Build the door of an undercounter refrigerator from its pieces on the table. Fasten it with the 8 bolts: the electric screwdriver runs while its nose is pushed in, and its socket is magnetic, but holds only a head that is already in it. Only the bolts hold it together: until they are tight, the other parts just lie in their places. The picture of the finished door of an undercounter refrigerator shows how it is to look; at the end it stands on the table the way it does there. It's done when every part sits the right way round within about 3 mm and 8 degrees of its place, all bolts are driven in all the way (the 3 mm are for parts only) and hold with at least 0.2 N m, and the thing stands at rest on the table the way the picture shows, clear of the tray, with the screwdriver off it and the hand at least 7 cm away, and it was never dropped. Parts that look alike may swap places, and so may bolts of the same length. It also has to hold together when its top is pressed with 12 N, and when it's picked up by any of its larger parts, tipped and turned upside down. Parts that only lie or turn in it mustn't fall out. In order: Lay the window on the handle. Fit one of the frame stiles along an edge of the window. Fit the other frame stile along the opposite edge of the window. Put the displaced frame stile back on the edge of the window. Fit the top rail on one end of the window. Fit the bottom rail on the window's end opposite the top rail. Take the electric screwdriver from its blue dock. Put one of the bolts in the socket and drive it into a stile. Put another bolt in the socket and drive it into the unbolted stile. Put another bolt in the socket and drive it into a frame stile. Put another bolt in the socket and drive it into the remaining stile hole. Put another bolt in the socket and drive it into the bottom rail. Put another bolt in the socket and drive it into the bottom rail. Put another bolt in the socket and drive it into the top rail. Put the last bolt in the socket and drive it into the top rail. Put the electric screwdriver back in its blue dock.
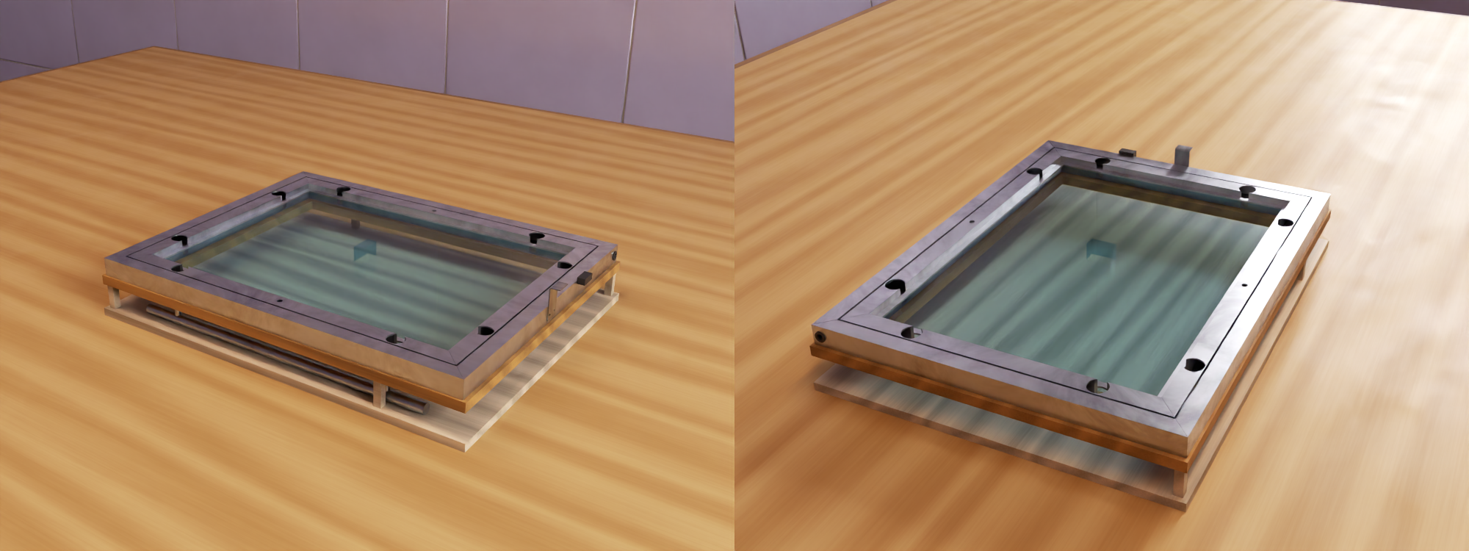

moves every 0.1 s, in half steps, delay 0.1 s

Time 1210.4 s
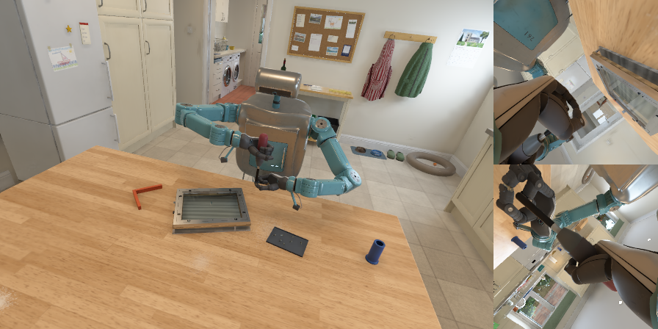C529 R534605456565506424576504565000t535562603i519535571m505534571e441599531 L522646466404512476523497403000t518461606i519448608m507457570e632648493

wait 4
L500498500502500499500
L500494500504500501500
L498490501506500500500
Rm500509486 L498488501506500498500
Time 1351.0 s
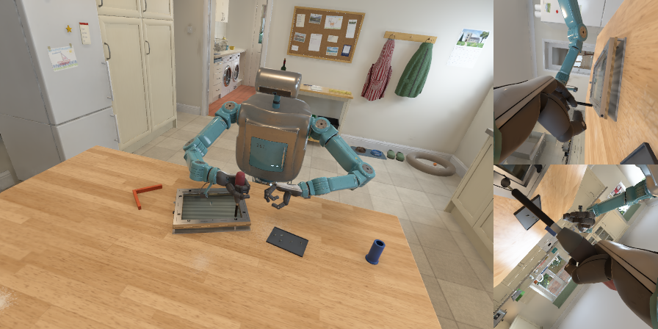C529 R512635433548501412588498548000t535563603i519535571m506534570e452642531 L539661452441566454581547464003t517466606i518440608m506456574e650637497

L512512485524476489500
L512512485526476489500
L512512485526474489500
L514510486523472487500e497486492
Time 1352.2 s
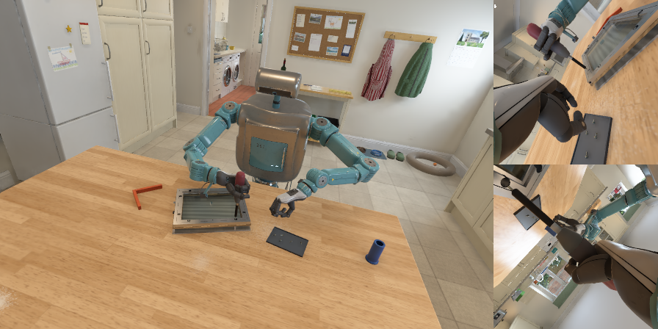C529 R512635433548501412588498548000t535563603i519535571m505534570e452642530 L550669443484595475590525536003t517466606i518440608m506456574e645630491

L515512482524474489500
L512512481524476489500
L511516483522478490500
Ri503511485 L510522488517480489500
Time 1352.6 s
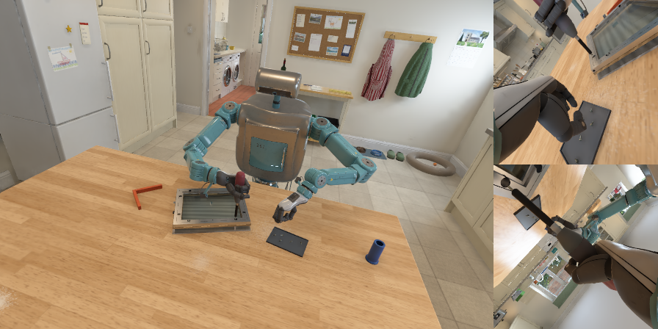C529 R512635433548501412588498548000t535563603i519535571m505534570e452642530 L553672440495599490583510555003t517466606i518440608m506456574e640629488

L507524491512484493500
L506526494507490495500
L503526497503496497500
L502522499502498499500
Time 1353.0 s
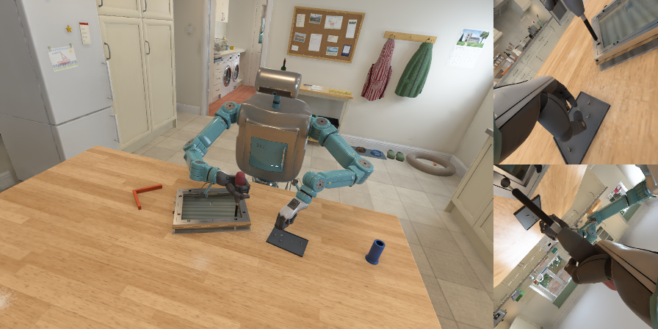C529 R512635433548501412588498548000t536563603i520535571m505534570e452642530 L555678439500600498577501564003t517466606i518440608m506456574e637631487

L500514500
Ri502511485
L501502502
hold
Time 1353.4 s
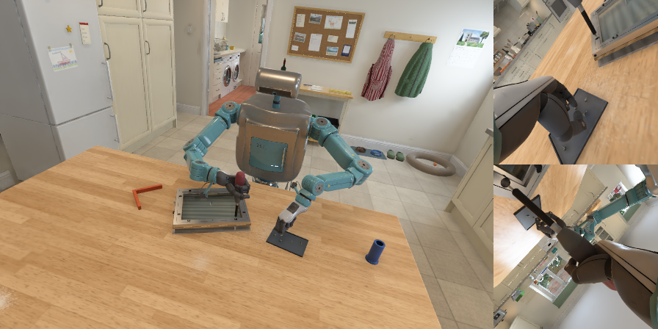C529 R512635433548501412588498548000t536563603i520535571m505534570e452642530 L555680439500600499577501564003t517466606i518440608m506456574e637632487

hold
hold
hold
hold
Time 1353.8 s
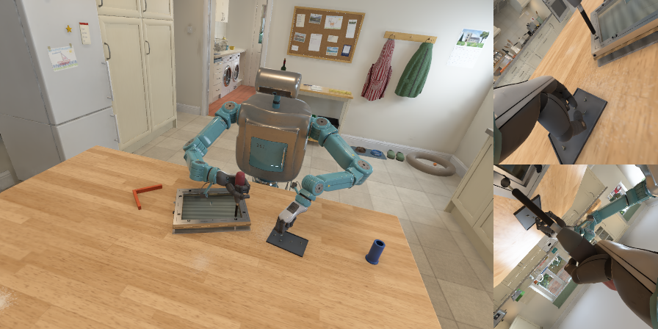C529 R512635433548501412588498548000t536563603i520535571m505534570e452642530 L555680439500600499577501564003t517466606i518440608m506456574e637632487

hold
Ri501511485
hold
hold
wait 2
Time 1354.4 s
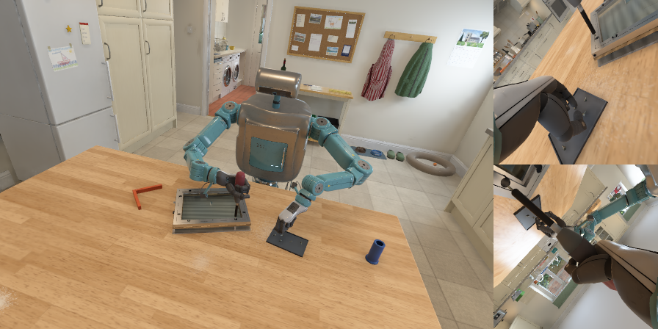C529 R512635433548501412588498548000t535563603i519535571m505534570e452642530 L555680439500600499577501564003t517466606i518440608m506456574e637632487

hold
hold
hold
Ri502511485
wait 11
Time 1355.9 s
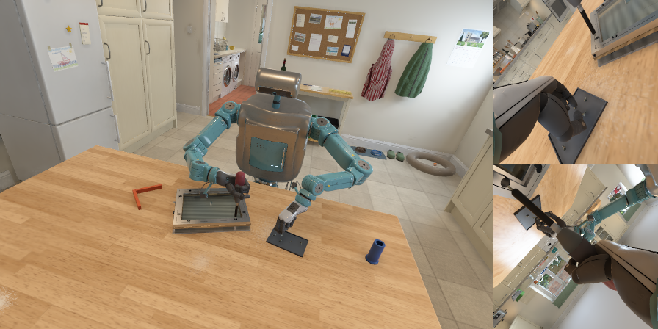C529 R512635433548501412588498548000t535563603i519535571m505534570e452642530 L555680439500600499577501564003t517466606i518440608m506456574e637632487

hold
Ri503511485
hold
hold
hold
hold
Ri502511485
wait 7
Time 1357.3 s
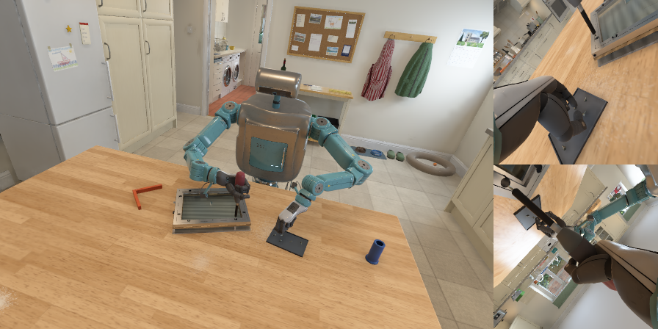C529 R512635433548501412588498548000t536563603i520535571m505534570e452642530 L555680439500600499577501564003t517466606i518440608m506456574e637632487

hold
Ri501511485
hold
hold
hold
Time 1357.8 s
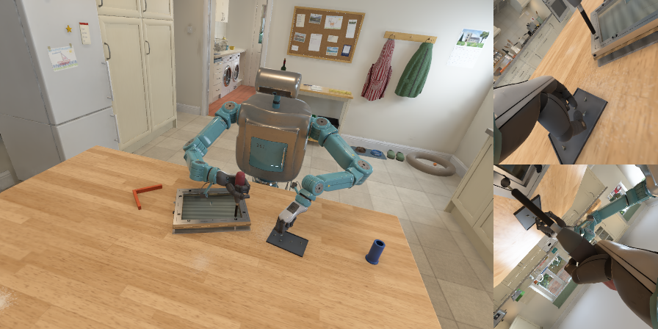C529 R512635433548501412588498548000t535563603i519535571m505534570e452642530 L555680439500600499577501564003t517466606i518440608m506456574e637632487

hold
hold
hold
Ri502511485
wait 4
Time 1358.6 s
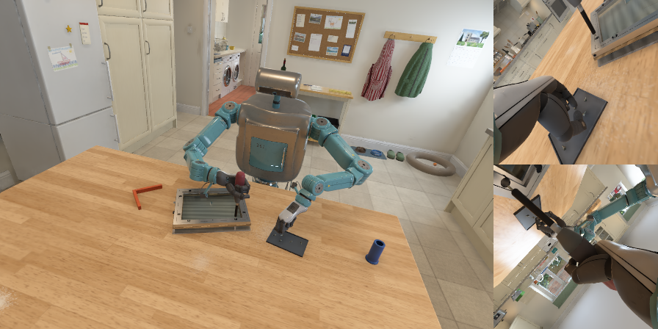C529 R512635433548501412588498548000t535563603i519535571m505534570e452642530 L555680439500600499577501564003t517466606i518440608m506456574e637632487

hold
hold
hold
hold
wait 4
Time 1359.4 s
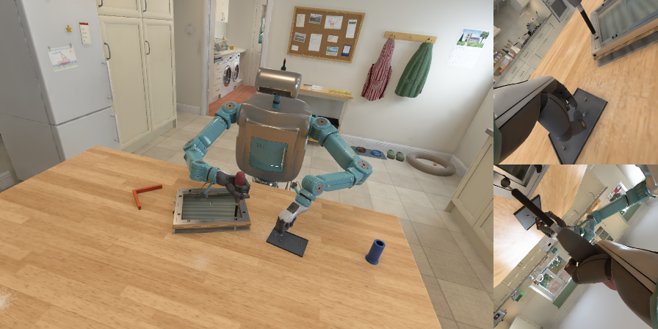C529 R512635433548501412588498548000t535563603i519535571m505534570e452642530 L555680439500600499577501564003t517466606i518440608m506456574e637632487

Ri503511485
Rm501510490
hold
hold
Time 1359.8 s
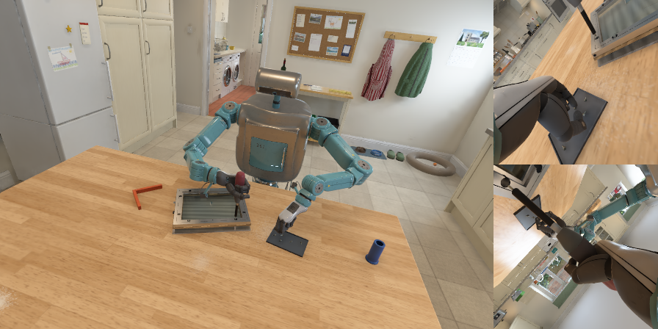C529 R512635433548501412588498548000t536563603i520535571m506535570e452642530 L555680439500600499577501564003t517466606i518440608m506456574e637632487

hold
Ri502511485m500510489
hold
R500502500 L500502500
R500504500 L500508500
R500508500502498499500 L498514501
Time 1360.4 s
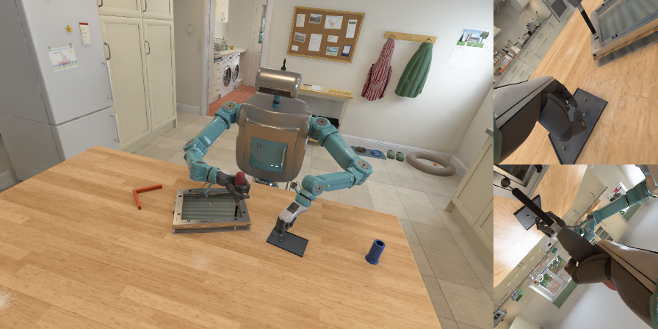C529 R512635433548501412588498548000t536563603i520535571m506535570e452642531 L555681439500600499577501564003t517466606i518440608m506456574e637632487

R500510500 L497520499
R500510500502500499500i501511485m499510489 L498524501e498504501
R501510502 L499524503
R500508500 L500518500
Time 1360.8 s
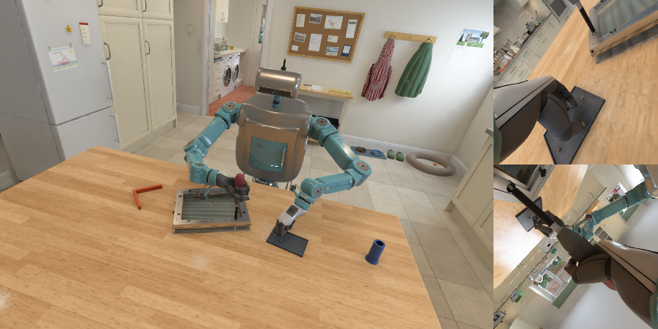C529 R512637433549500413587497549000t536563603i520535571m505535570e453643531 L555685439500600499577501564003t517466606i518440608m506456574e637633488

R500506500 L498514501
R500504500 L500510500
R500506500 L501506502t500498500i500502500
R500508500m501510489 Lt500495500i500504500
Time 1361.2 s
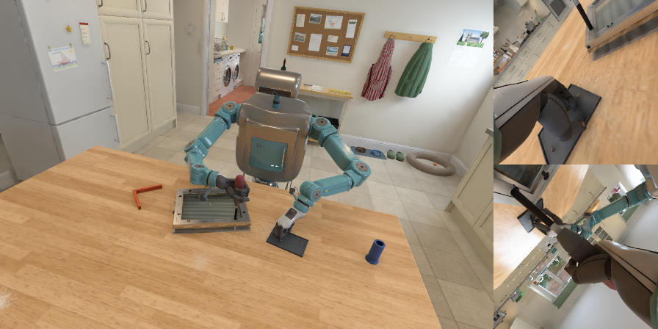C529 R512639433549500413587497548000t535563603i519535571m505535570e453644531 L555688439500600499577501564003t517466606i518440607m506456574e637634488

R500512500i502511485
R500512500 Li500504500
R500512500 Li500504501
Lt500499500i500504501
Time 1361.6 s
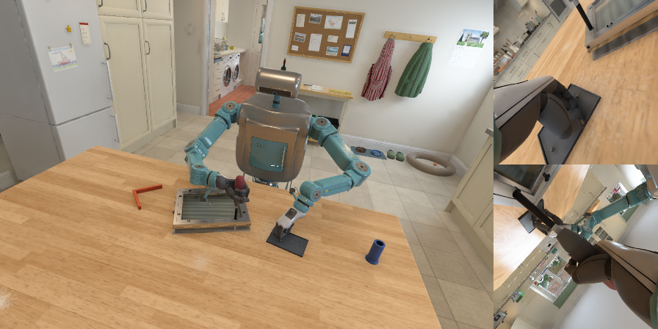C529 R513639433549501413587497548000t535563603i519535571m505535570e453644531 L555688439500600499577501564000t517462606i519444607m506456574e637634488

R500510500i503511485 Lt500499500i500504500
Lt500497500i500504500
Lt500496500
Lt500500499i500501500
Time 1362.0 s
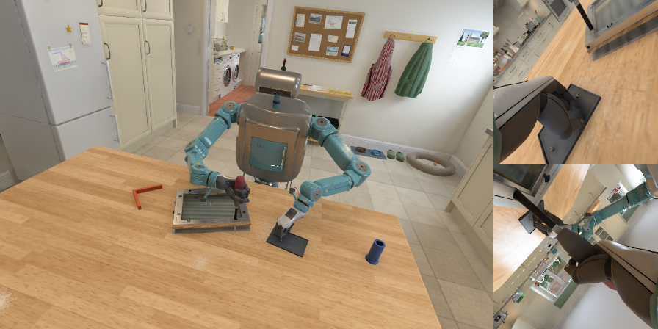C529 R513639433549502413587497548000t536563603i520535571m505535570e453643531 L555687439500600499577501564000t517460606i519447608m506457574e637634488

Lt501499498i501502498m500500498
Lt501498498i501503498m500500497
Lm500500497
Rm500510488 Lt500497499i500503499m500500497
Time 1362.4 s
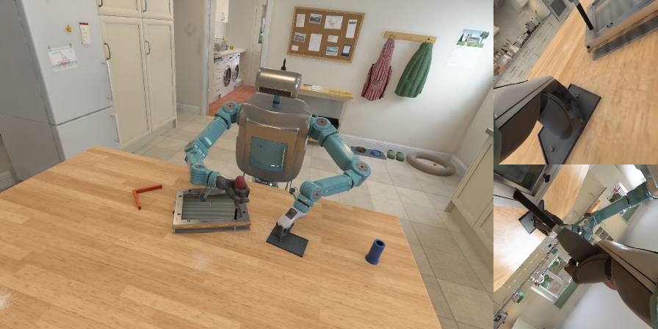C529 R513640433549502413587497548000t536563603i520535571m505535570e453643531 L555688439500600499577501564000t518461606i520448607m506456572e637634488

Lm500500497
Ri502511485 L500500500t500498499m500500497
L499496498i500502499m500500497
L499492498
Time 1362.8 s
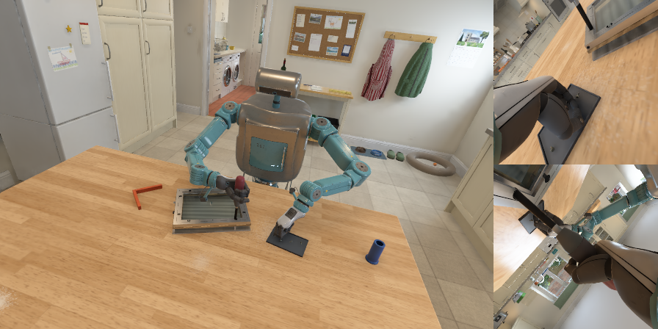C529 R513639433549502413587497548000t536563603i520535571m505535570e453643531 L555687439500600499577501564000t518461606i519448608m506456568e637634488

L497484499t500499499
L499482498i500501499m500500501
L499486498t500499500
L500492500m500500502
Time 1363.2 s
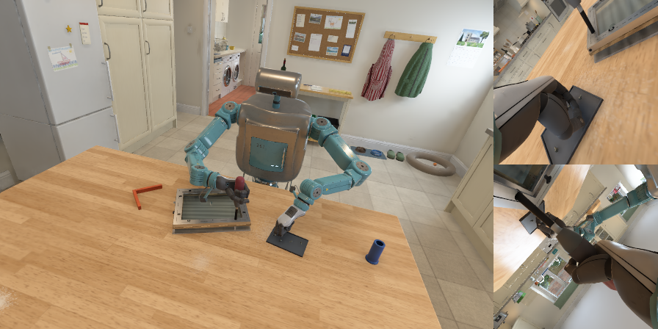C529 R513641433548502413587497548000t536563603i520535571m505534570e454644531 L555685439500600499577501564000t518461606i519448608m506456567e637633487

Rm501510489
hold
Lm500500501
hold
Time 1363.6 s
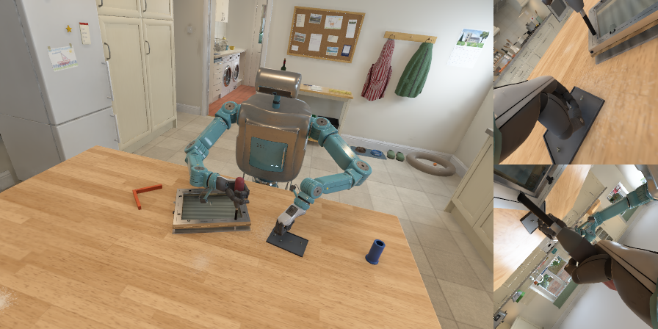C529 R512641433549500413587497548000t536563603i520535571m506534570e454644531 L555684439500600499577501564000t518460606i519447608m506457569e637633487

hold
R500502500 L500500500
R500508500
R500514500
R500518500
R500516500
Rm500510489
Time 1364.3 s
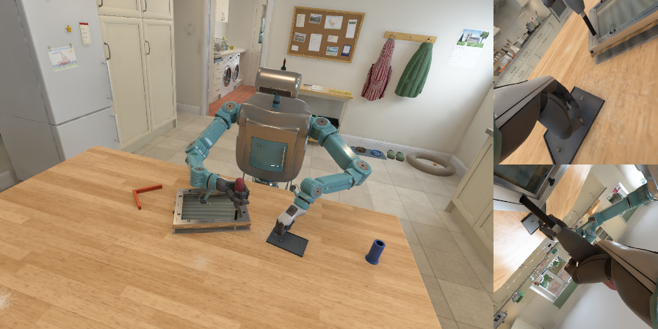C529 R513642433549501413587497549000t536563603i520535571m506534570e454645531 L555684439500600499577501564000t518460606i519447608m506457569e637633487

R498514501
hold
Lm500500501
R498514501
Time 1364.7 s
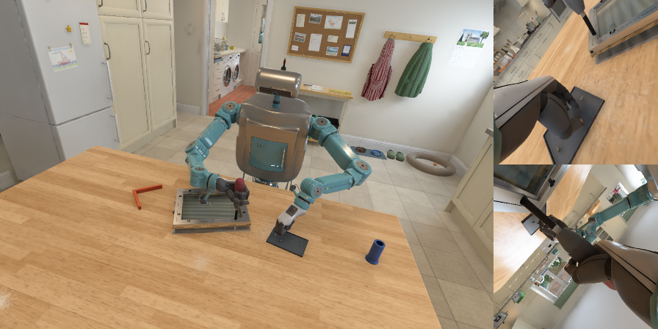C529 R513642433549501413587497549000t536563603i520535571m505534570e454645531 L555684439500600499577501564000t518460606i519447608m506457570e637633487

hold
R498514501
R498516501
hold
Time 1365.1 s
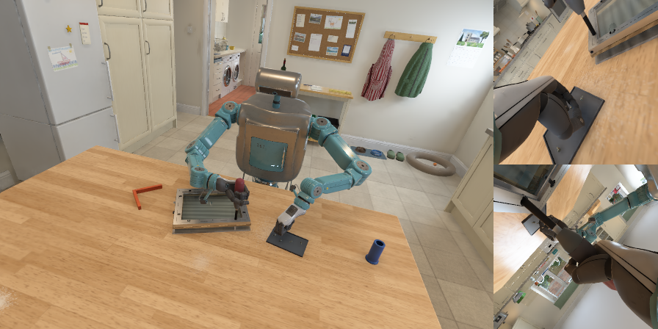C529 R513642433549501413587497549000t536563603i520535571m505534570e454645531 L555684439500600499577501564000t518460606i519447608m506457570e637633487

hold
hold
hold
hold
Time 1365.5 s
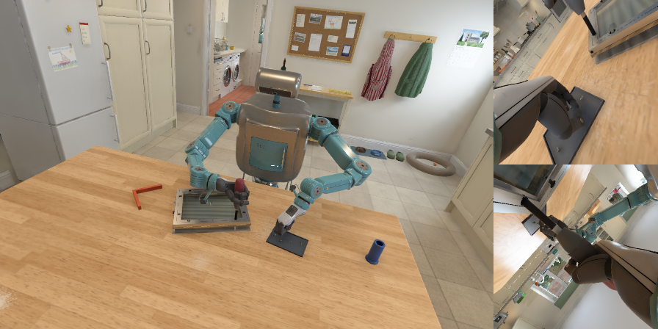C529 R513642433549502413587497549000t536563603i520535571m505534570e454645531 L555684439500600499577501564000t518460606i519447608m506457570e637633487

hold
hold
hold
hold
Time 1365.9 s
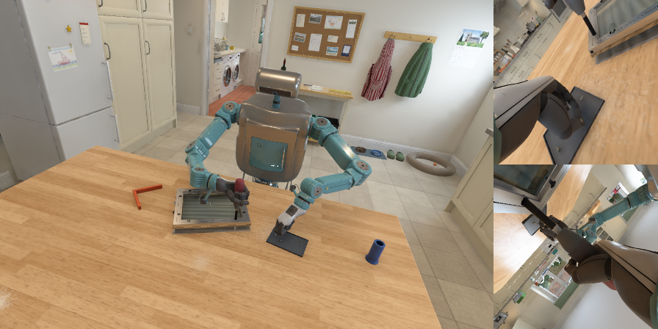C529 R513642433549502413587497549000t536563603i520535571m505534570e454645531 L555684439500600499577501564000t518460606i519447608m506457570e637633487

hold
hold
R498514501
hold
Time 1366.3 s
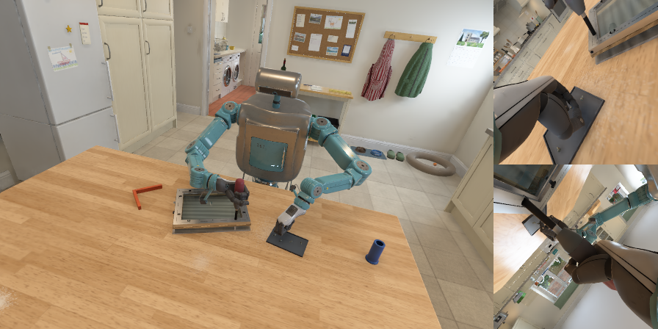C529 R513642433549501413587497549000t536563603i520535571m505534570e454645531 L555684439500600499577501564000t518460606i519447608m506457570e637633487

hold
R500516500
hold
R498514501
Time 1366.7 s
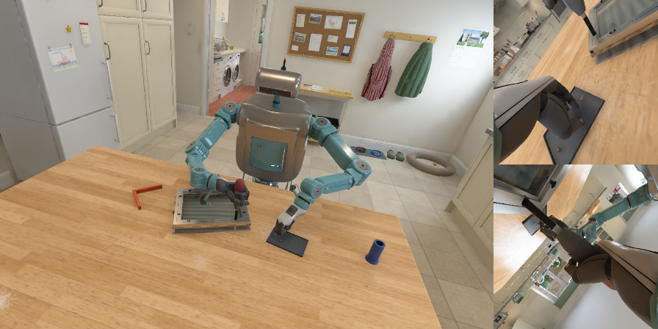C529 R513643433549502413587497549000t536563603i520535571m505535570e454645531 L555684439500600499577501564000t518460606i519447608m506457570e637633487

hold
R498514501
hold
R498516501
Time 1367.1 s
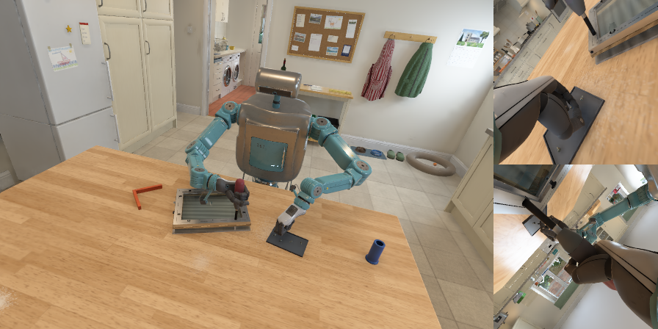C529 R513643433549502413587497549000t536563603i520535571m505535570e454645531 L555684439500600499577501564000t518460606i519447608m506457570e637633487

hold
Rm500509488
hold
R498514501
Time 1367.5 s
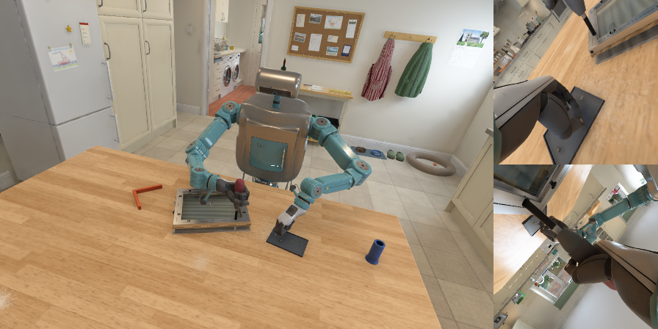C529 R513643433549502413587497549000t536563603i520535571m505535570e454645531 L555684439500600499577501564000t518460606i519447608m506457570e637633487

hold
hold
R498516501
hold
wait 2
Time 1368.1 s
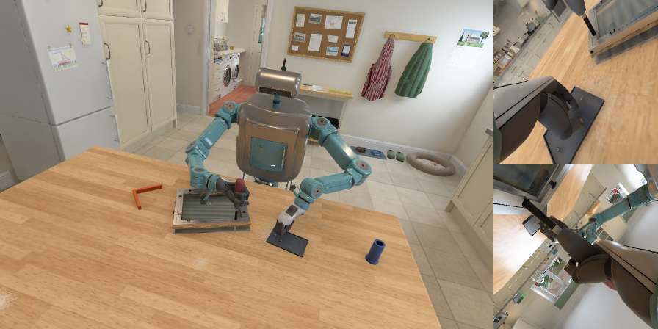C529 R513643433549502413587497549000t536563603i520535571m505535570e454645531 L555684439500600499577501564000t518460606i519447608m506457570e637633487

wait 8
Ri502511484m501510488
hold
hold
hold
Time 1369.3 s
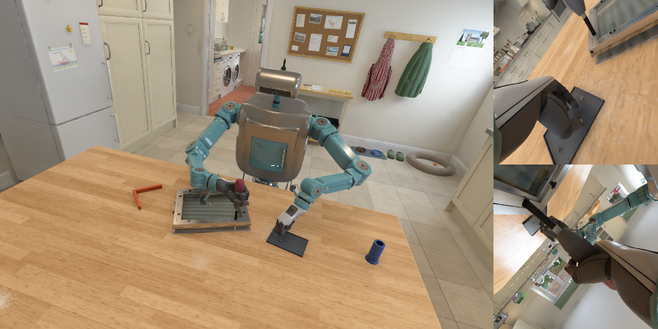C529 R513643433549502413587497549000t536563603i520535571m506534570e454645531 L555684439500600499577501564000t518460606i519447608m506457570e637633487

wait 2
R498512501 L499496498
R498506501 L502492499
R498492501 L499482498498500501500
R499478503 L494470496496502501500
R501464504 L485460495492508501500
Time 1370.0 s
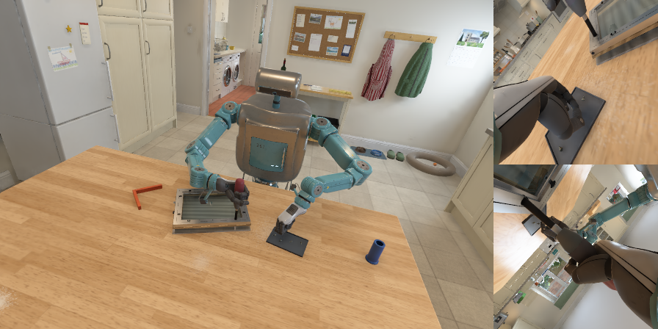C529 R513642433549502413587497549000t536563603i520535571m506534570e453644531 L554680438499600498577502564000t518460606i519447608m506457570e637631487

R507438508499498498500 L478454493486514503500
R514432516500496500500 L471452491481518505500
R523428523500494500500 L465454491476520504500
R531422533500492500500 L463454492474524505500
